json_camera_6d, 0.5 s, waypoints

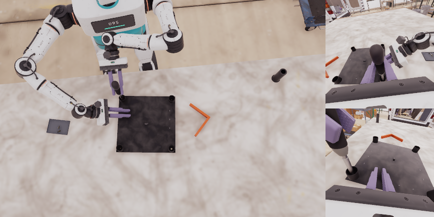R -190 26 1387, 82 5 56, 13 95 -27, 17. L -222 -80 1274, 9 94 32, -99 10 -2, 29. Base. Camera 1375, -1 -26 -96
{"right": {"position": [-0.190, 0.026, 1.387], "rotation": [0.552, -0.295, -0.780, 0.128, 0.954, -0.270], "gripper": 0.017}, "left": {"position": [-0.222, -0.080, 1.274], "rotation": [0.050, 0.318, -0.947, -0.995, 0.099, -0.019], "gripper": 0.029}, "base": [0.000, 0.000, 0.000]}

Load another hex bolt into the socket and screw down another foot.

{"right": {"position": [-0.191, 0.027, 1.396], "rotation": [0.564, -0.293, -0.772, 0.131, 0.955, -0.266], "gripper": 0.017}, "left": {"position": [-0.221, -0.077, 1.286], "rotation": [0.047, 0.325, -0.945, -0.995, 0.100, -0.016], "gripper": 0.000}, "base": [0.000, 0.000, 0.000]}
